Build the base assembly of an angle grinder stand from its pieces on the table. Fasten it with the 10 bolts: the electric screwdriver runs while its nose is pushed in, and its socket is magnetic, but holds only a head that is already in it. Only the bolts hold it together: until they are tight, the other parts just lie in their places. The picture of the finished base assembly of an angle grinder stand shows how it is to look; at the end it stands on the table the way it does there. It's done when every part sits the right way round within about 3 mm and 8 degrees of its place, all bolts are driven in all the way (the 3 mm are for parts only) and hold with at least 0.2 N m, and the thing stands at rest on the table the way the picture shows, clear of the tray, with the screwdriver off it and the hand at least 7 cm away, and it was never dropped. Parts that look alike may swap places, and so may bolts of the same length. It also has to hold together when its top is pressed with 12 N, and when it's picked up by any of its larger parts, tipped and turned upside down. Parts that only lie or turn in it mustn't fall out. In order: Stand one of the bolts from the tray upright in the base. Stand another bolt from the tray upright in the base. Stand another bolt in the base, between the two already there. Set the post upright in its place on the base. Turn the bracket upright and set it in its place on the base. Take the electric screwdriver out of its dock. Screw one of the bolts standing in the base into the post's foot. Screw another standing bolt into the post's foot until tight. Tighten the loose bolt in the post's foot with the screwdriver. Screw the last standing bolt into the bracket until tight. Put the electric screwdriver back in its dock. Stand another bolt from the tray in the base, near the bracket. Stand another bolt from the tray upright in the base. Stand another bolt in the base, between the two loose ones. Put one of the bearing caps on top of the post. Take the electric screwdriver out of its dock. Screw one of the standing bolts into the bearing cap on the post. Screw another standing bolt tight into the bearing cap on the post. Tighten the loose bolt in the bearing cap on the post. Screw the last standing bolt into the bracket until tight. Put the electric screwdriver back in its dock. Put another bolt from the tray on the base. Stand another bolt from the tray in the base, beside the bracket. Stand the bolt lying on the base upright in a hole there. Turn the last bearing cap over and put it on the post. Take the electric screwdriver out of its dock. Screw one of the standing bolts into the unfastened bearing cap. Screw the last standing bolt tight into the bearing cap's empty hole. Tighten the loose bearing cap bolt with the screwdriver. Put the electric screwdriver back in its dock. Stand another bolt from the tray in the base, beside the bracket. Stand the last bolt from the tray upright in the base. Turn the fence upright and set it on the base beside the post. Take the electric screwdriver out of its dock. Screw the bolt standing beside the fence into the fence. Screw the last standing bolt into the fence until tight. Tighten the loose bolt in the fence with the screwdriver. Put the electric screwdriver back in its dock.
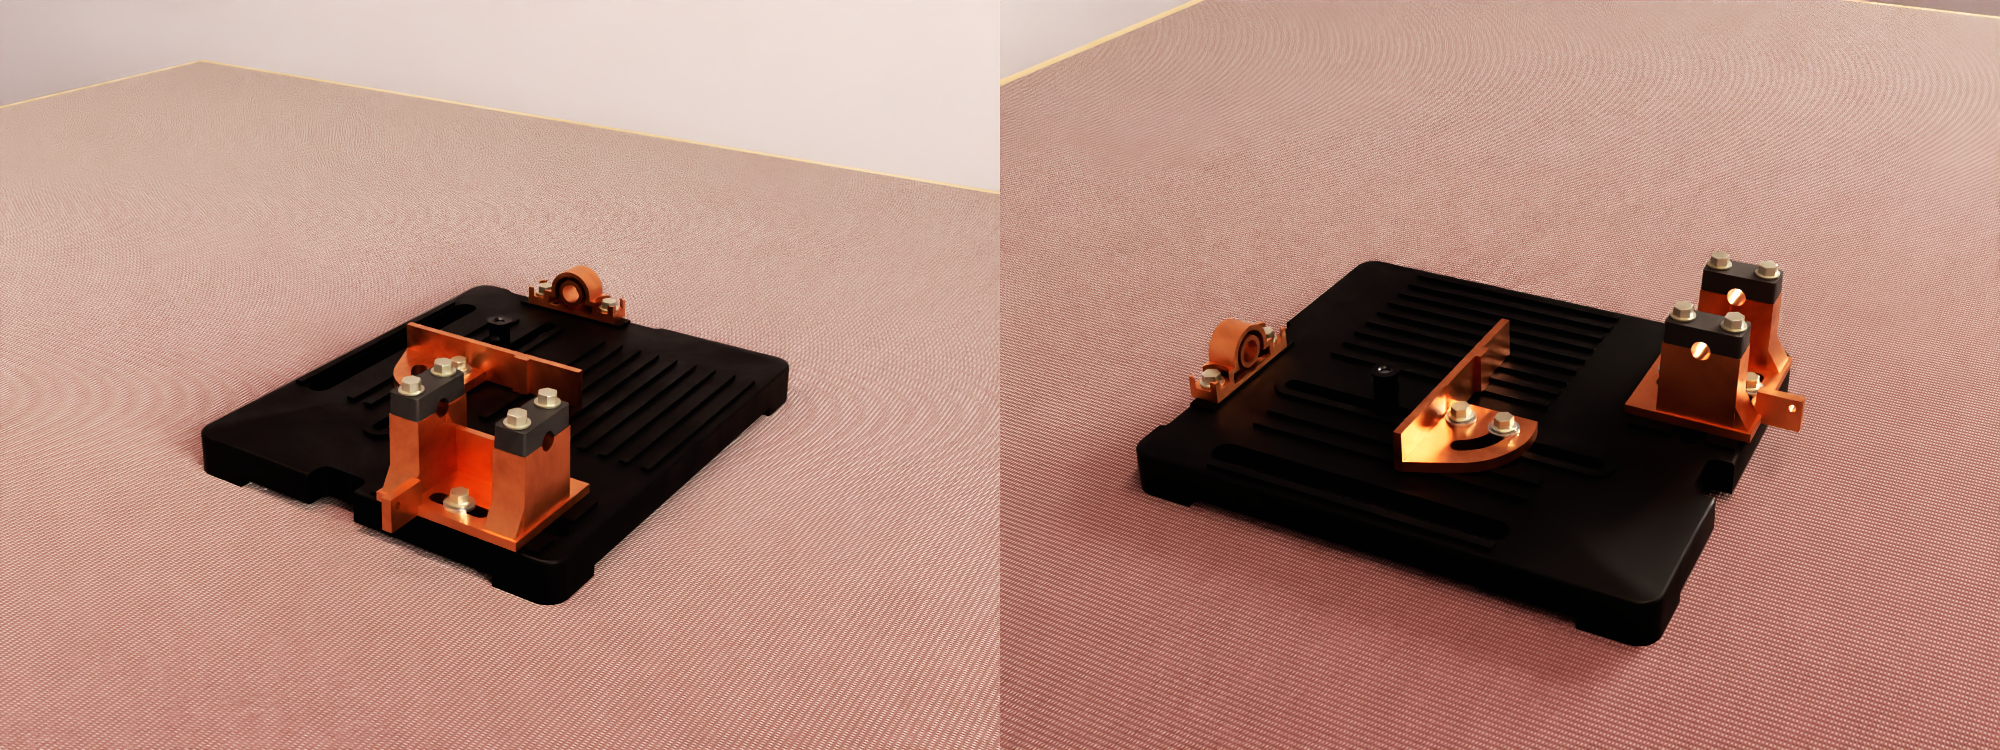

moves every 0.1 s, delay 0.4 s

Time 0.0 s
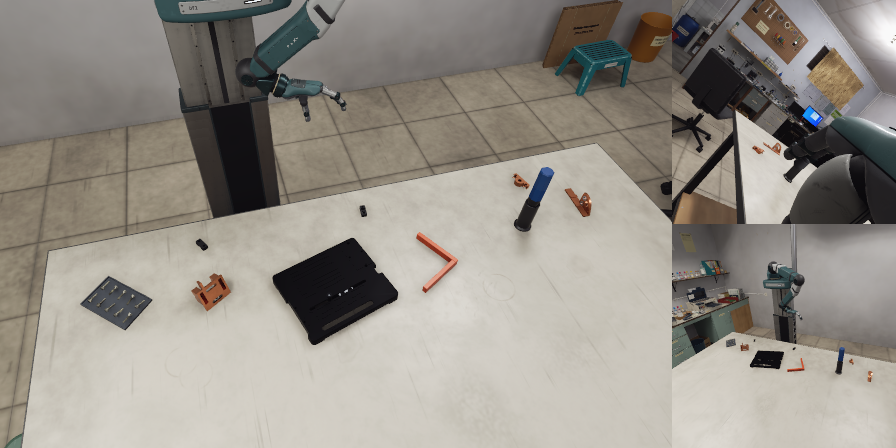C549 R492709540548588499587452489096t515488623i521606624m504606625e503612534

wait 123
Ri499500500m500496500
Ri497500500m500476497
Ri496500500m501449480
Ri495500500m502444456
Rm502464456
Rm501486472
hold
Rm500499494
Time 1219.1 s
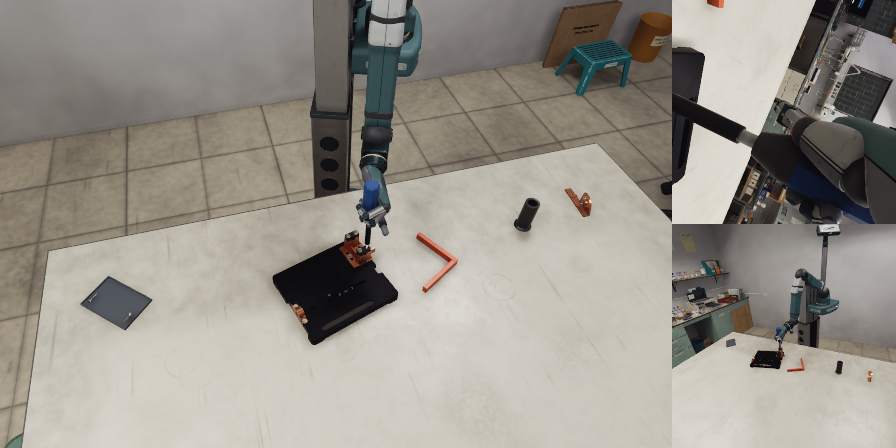C549 R510709431432540438567499426000t565596579i521536584m505527565e528600507

hold
R501500502
hold
R501500501
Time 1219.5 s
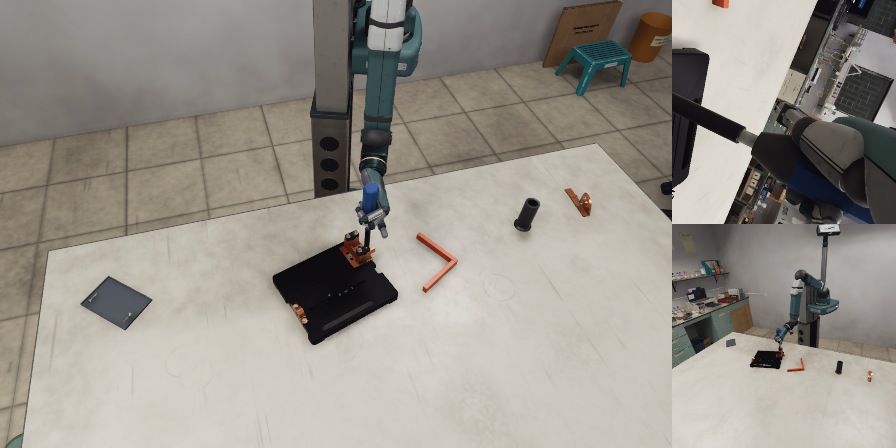C549 R510711431432540438567499426000t565596579i521536584m505527565e528601507

R500500499
R500501499
hold
hold
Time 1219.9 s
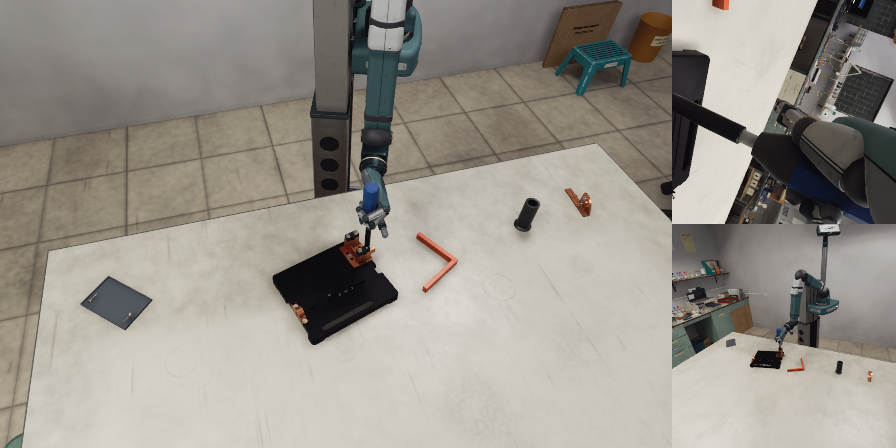C549 R510711431432540438567499426000t565596579i521536584m505527565e528601507

hold
hold
hold
hold
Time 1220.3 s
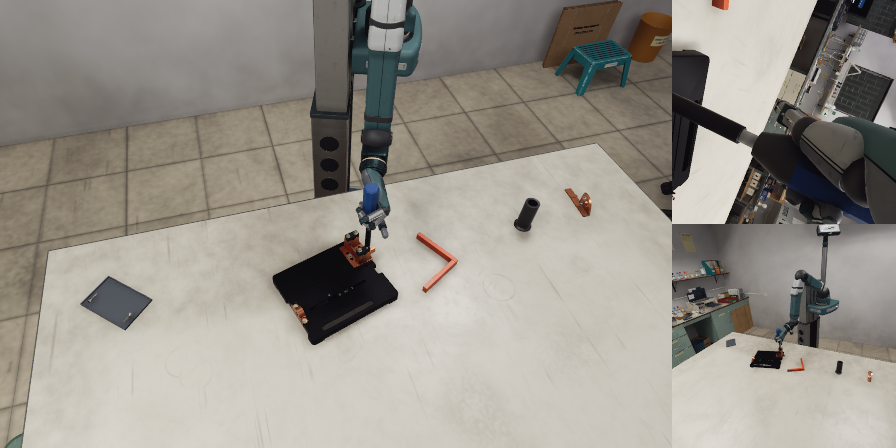C549 R510711431433541438567499426000t565596579i521536584m505527565e528601507

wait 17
R499502500
R499504500
R499504501
R499504501
R499503500
hold
R499503500
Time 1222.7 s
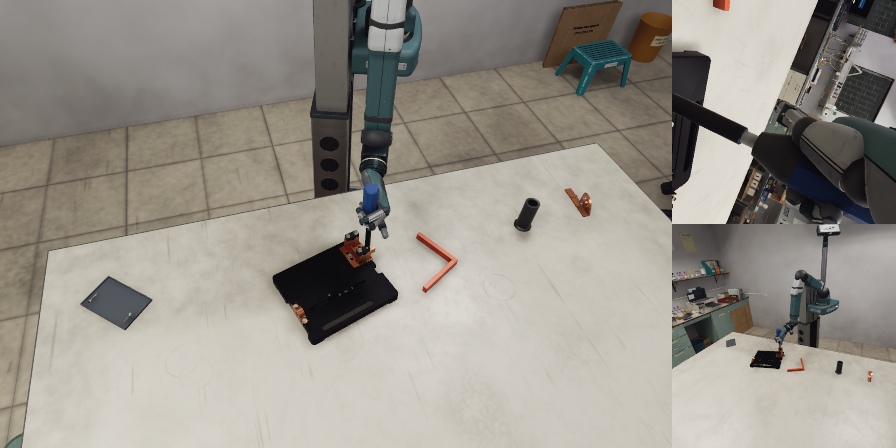C549 R510712431433541438567499426000t565596579i521536584m505527565e528601506

hold
R499503500
hold
R499503500
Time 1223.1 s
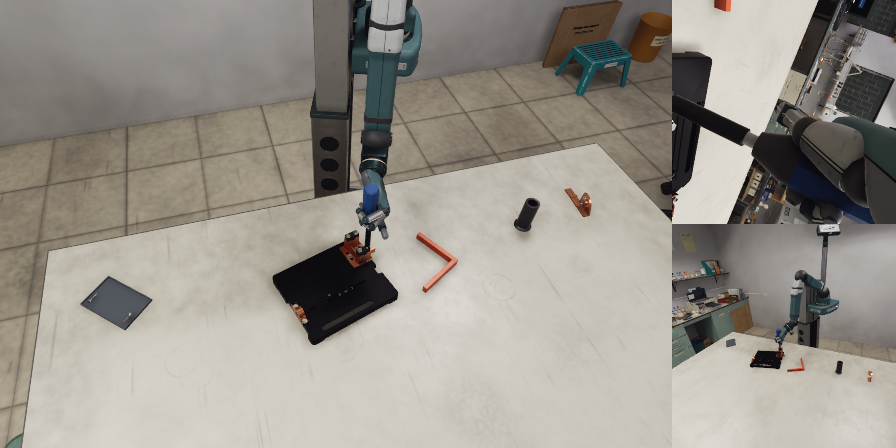C549 R510712431433541438567499426000t565596579i521536584m505527565e528601506

hold
hold
hold
R499503500
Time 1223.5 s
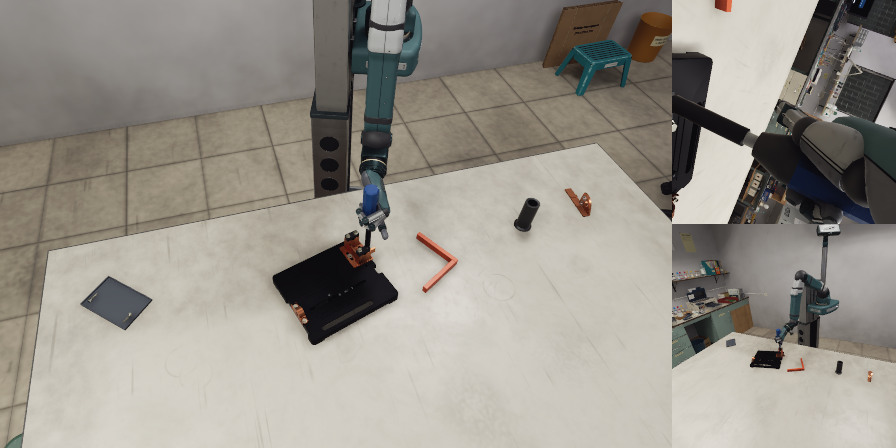C549 R510712431433541439567499426000t565596579i521536584m505527565e528602506

R499502501
R499500501
R500499501
hold
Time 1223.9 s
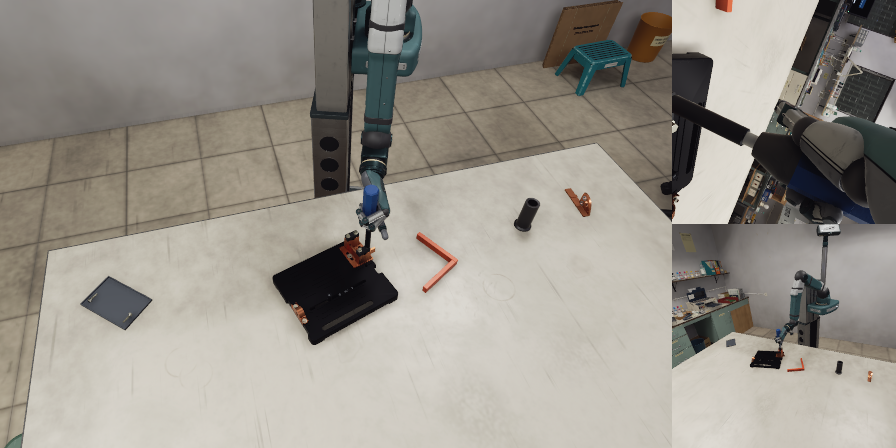C549 R510712431433541439567499426000t565596579i521536584m505527565e528602506

R500500500
hold
hold
hold
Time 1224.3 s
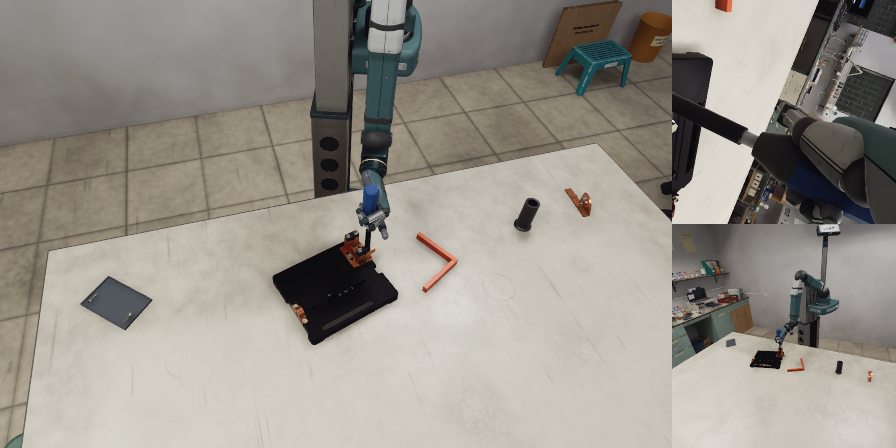C549 R510712431433541438567499426000t565596579i521536584m505527565e528602506

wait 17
R499502500
R499503500
R499504500
R499504501
hold
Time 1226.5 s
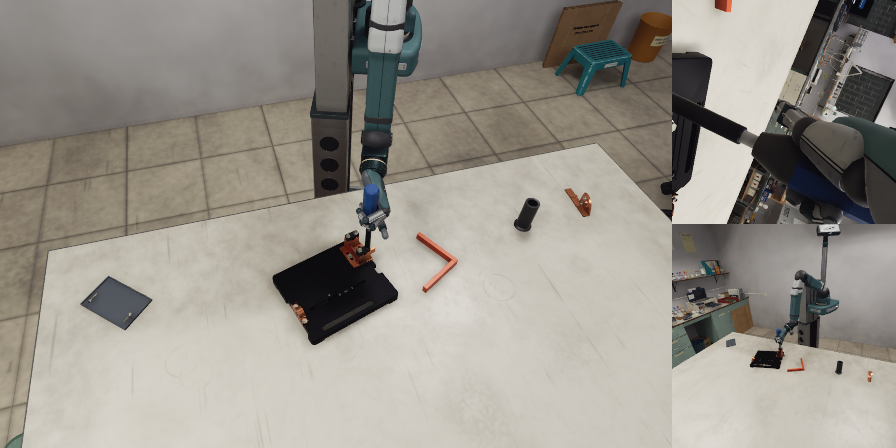C549 R510712431433541438567499426000t565596579i521536584m505527565e528602506

R499503500
hold
hold
hold
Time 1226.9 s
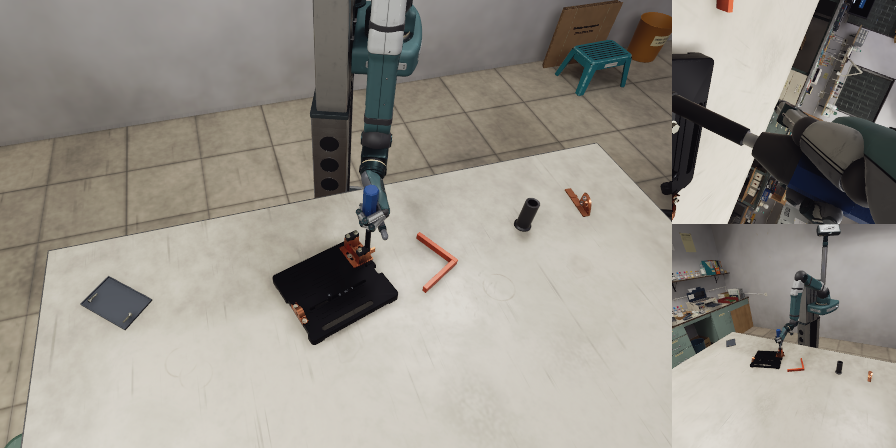C549 R510713431433541439567499426000t565596579i521536584m505527565e528602506

R499503500
hold
hold
hold
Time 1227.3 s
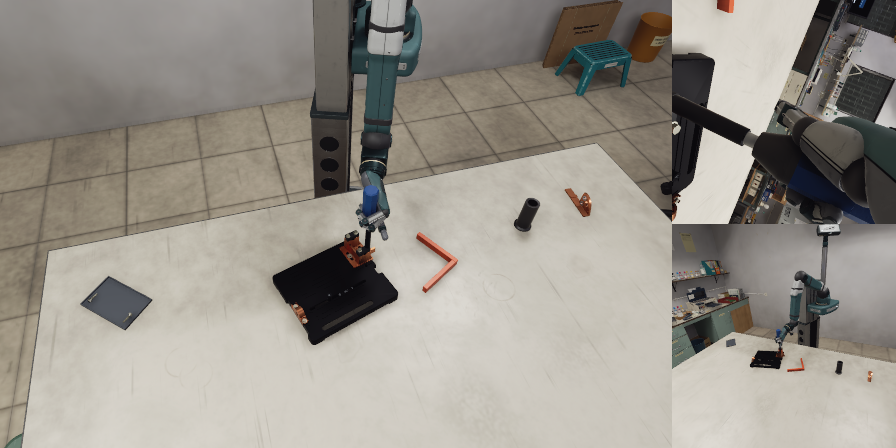C549 R510713431433541439567499426000t565596579i521536584m505527564e528602506

hold
hold
R499503500
hold
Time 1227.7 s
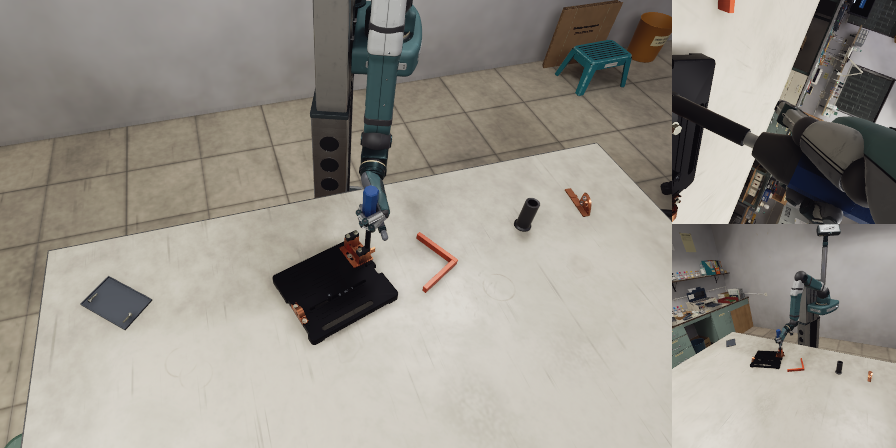C549 R510713431433541439567499426000t565596579i521536584m505527564e528603506

hold
hold
hold
hold
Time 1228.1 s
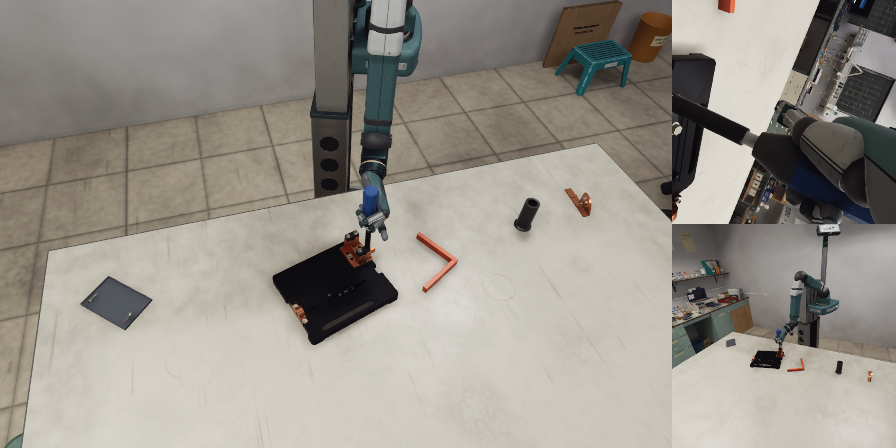C549 R510713431433541438567499426000t565596579i521537585m504528566e528603505

R498503500
hold
hold
hold
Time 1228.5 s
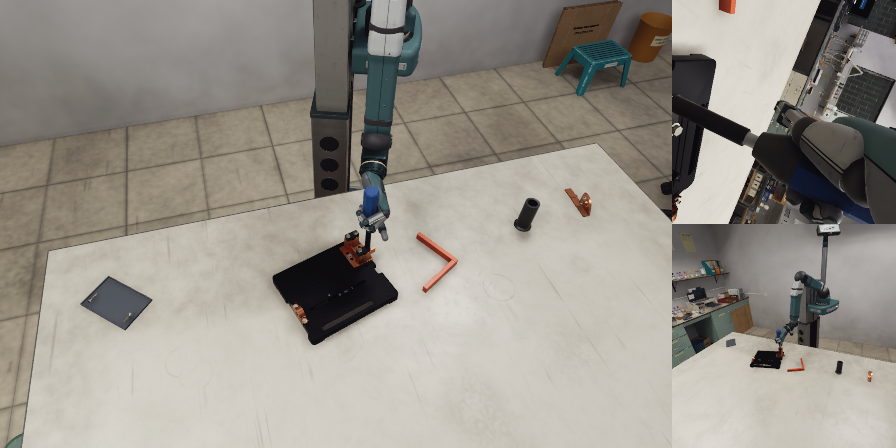C549 R510714431433541438567500426000t565596579i521536584m504527565e528603505

hold
hold
hold
hold
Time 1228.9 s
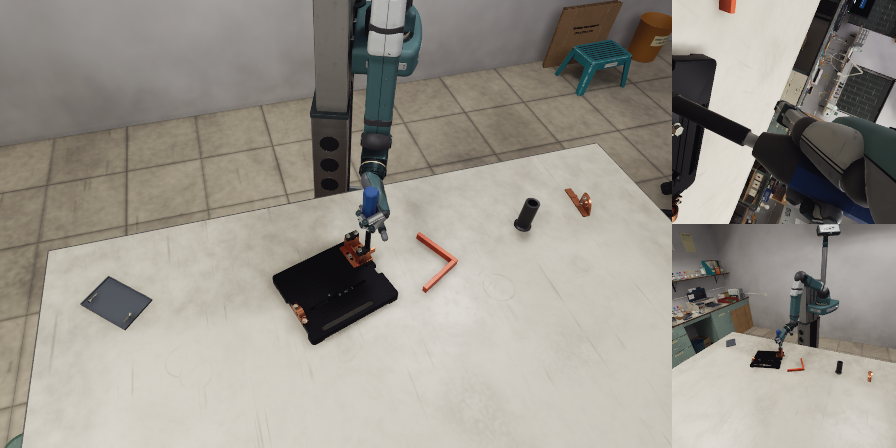C549 R510714431433541439567499426000t565596579i521536584m504527565e528603505

hold
hold
hold
hold
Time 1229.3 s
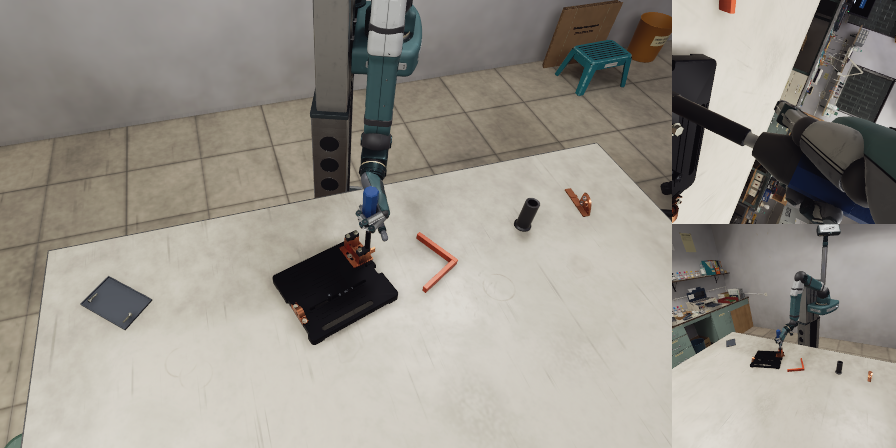C549 R510714431433541439567499426000t565596579i521536584m504527565e528603505

hold
hold
hold
hold
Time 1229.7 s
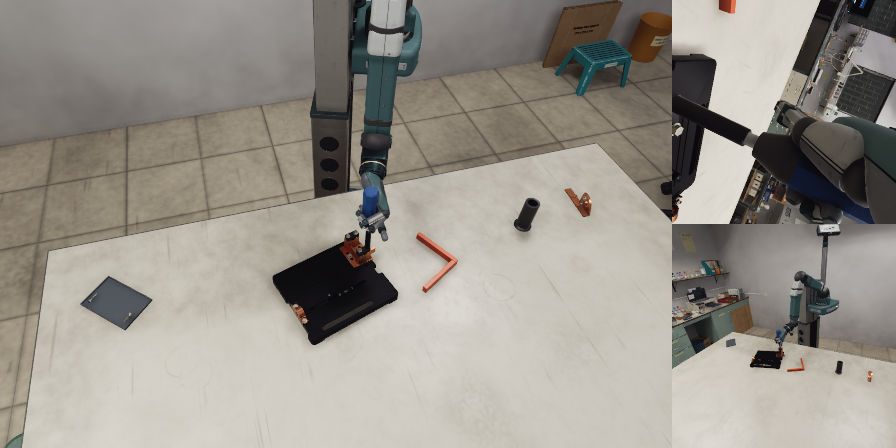C549 R510714431433541439567499426000t565596579i521536584m504527565e528603505

hold
hold
hold
hold
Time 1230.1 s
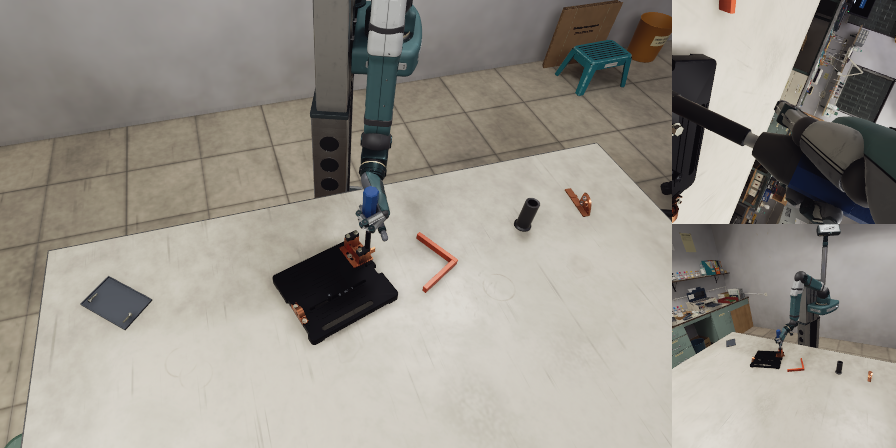C549 R510714431433541439567499426000t565596579i521536584m504527565e528603505

hold
hold
hold
hold
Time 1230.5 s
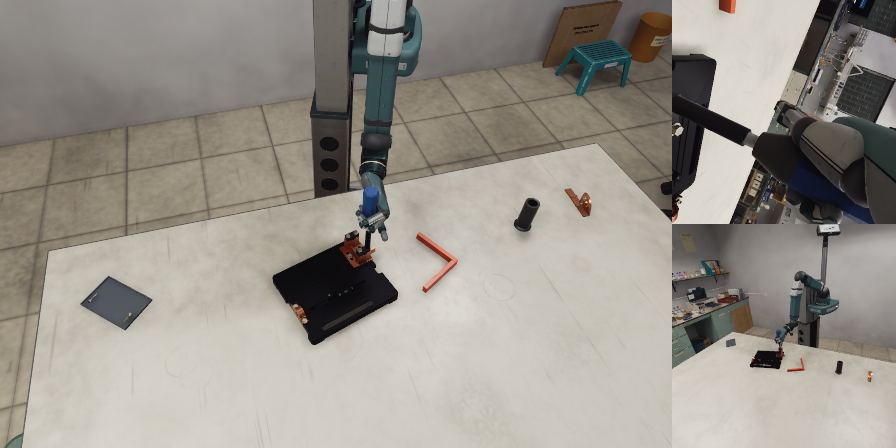C549 R510714431433541439567499426000t565596579i521536584m504527565e528603505

R499501500
R499499500
R499496500
R499493500
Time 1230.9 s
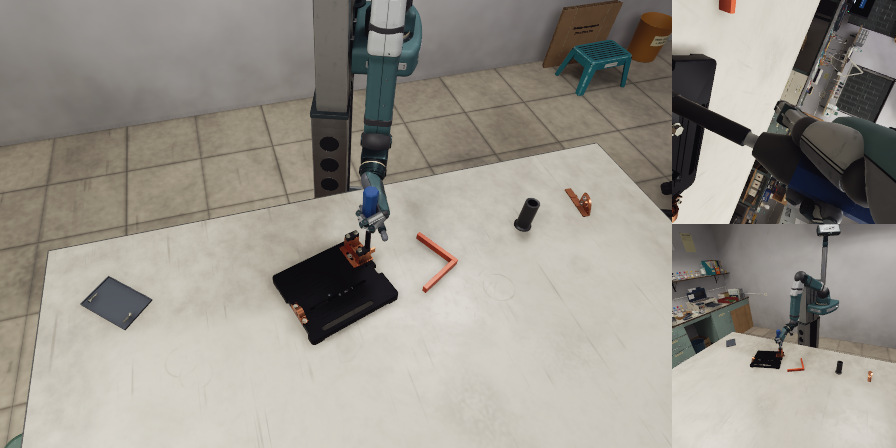C549 R510714431433541439567499426000t565596579i521536584m504527565e528603505

R499488500
R499481500
R499482501
R500486500
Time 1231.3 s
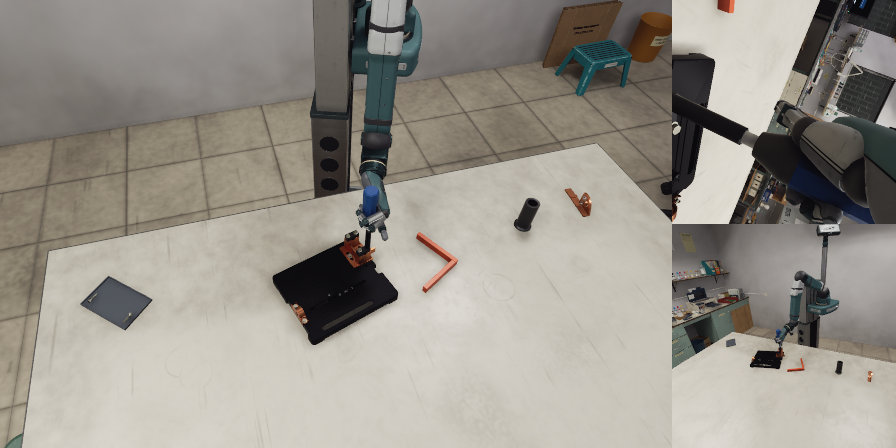C549 R510713431433541439567500426000t565596579i521536584m505527565e528602506

R500492500
hold
hold
hold
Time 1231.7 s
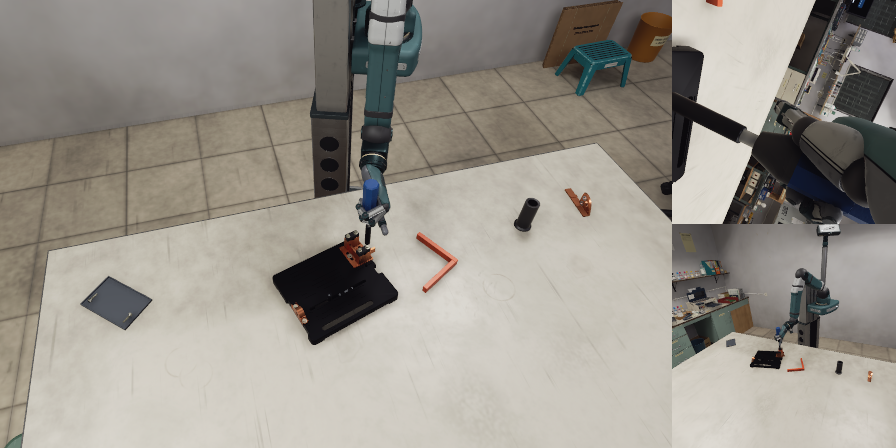C549 R510707431432540438567499426000t565596579i521536584m505527565e528597509

hold
hold
hold
hold
